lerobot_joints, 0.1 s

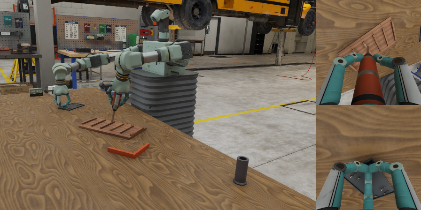R joints 78 17 -85 44 -129 99 -61, 656 -196 7, 0 -1 -100, -54 -84 0, 0, tips 0 -8 131, 7 3 131, -6 3 130. L joints 108 56 -118 72 -80 90 -78, 547 377 157, 2 -40 -92, 50 -79 35, 26, tips 0 21 145, 18 -10 145, -18 -10 145. Torso joints 291. Base. Camera 1074 1505 502, -54 -80 -27, -83 55 4
{"right_j1.pos": 78.3, "right_j2.pos": 17.0, "right_j3.pos": -85.5, "right_j4.pos": 43.9, "right_j5.pos": -129.3, "right_j6.pos": 99.1, "right_j7.pos": -60.7, "right_grip.pos": 0, "right_thumb_x.pos": 0.0, "right_thumb_y.pos": -7.7, "right_thumb_z.pos": 131.3, "right_index_x.pos": 6.5, "right_index_y.pos": 3.3, "right_index_z.pos": 131.0, "right_middle_x.pos": -5.9, "right_middle_y.pos": 3.3, "right_middle_z.pos": 130.4, "left_j1.pos": 108.1, "left_j2.pos": 55.7, "left_j3.pos": -117.9, "left_j4.pos": 72.3, "left_j5.pos": -79.7, "left_j6.pos": 90.0, "left_j7.pos": -78.1, "left_grip.pos": 18, "left_thumb_x.pos": 0.0, "left_thumb_y.pos": 21.2, "left_thumb_z.pos": 145.1, "left_index_x.pos": 17.8, "left_index_y.pos": -10.0, "left_index_z.pos": 144.7, "left_middle_x.pos": -18.0, "left_middle_y.pos": -10.3, "left_middle_z.pos": 144.9, "t1.pos": 291.2, "forward.pos": 0.0, "left.pos": 0.0, "turn_left.pos": 0.0}

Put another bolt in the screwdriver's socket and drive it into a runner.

{"right_j1.pos": 78.1, "right_j2.pos": 18.3, "right_j3.pos": -85.5, "right_j4.pos": 46.4, "right_j5.pos": -129.5, "right_j6.pos": 99.1, "right_j7.pos": -59.5, "right_grip.pos": 0, "right_thumb_x.pos": 0.0, "right_thumb_y.pos": -4.1, "right_thumb_z.pos": 129.1, "right_index_x.pos": 1.1, "right_index_y.pos": 0.4, "right_index_z.pos": 127.3, "right_middle_x.pos": -1.7, "right_middle_y.pos": 1.1, "right_middle_z.pos": 127.7, "left_j1.pos": 108.2, "left_j2.pos": 55.6, "left_j3.pos": -117.9, "left_j4.pos": 72.3, "left_j5.pos": -79.7, "left_j6.pos": 90.1, "left_j7.pos": -78.1, "left_grip.pos": 7, "left_thumb_x.pos": 0.0, "left_thumb_y.pos": -5.8, "left_thumb_z.pos": 129.2, "left_index_x.pos": -18.3, "left_index_y.pos": 10.0, "left_index_z.pos": 114.7, "left_middle_x.pos": 20.0, "left_middle_y.pos": 6.7, "left_middle_z.pos": 114.8, "t1.pos": 291.3, "forward.pos": 0.0, "left.pos": 0.0, "turn_left.pos": 0.0}
